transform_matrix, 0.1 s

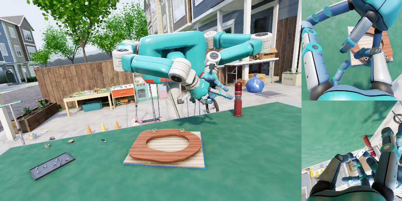R 496 20 183, -26 68 -69, -50 51 70, 0, tips 0 -5 124, 84 0 117, 0 9 124, -86 0 116. L 463 19 188, 54 -45 -71, 16 -77 62, 17, tips 0 16 111, 96 0 109, 0 -15 111, -96 0 109. Base. Camera 1107 -313 382, -96 12 -25, 15 98 -12
right matrix: -0.823 -0.505 -0.259 0.496 -0.527 0.510 0.680 0.020 -0.211 0.697 -0.685 0.183; gripper: 0.000; thumb: 0.000 -0.005 0.124; index: 0.084 0.000 0.117; middle: 0.000 0.009 0.124; ring: -0.086 0.000 0.116
left matrix: 0.823 0.162 0.545 0.463 0.451 -0.769 -0.453 0.019 0.345 0.619 -0.705 0.188; gripper: 0.017; thumb: 0.000 0.016 0.111; index: 0.096 0.000 0.109; middle: 0.000 -0.015 0.111; ring: -0.096 0.000 0.109
base: 0.000 0.000 0.000

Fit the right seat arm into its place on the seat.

right matrix: -0.738 -0.625 -0.255 0.497 -0.605 0.443 0.662 0.000 -0.300 0.643 -0.705 0.191; thumb: 0.000 0.001 0.121; middle: 0.000 0.001 0.120
left matrix: 0.823 0.162 0.544 0.450 0.451 -0.769 -0.453 0.029 0.345 0.618 -0.706 0.205; gripper: 0.018
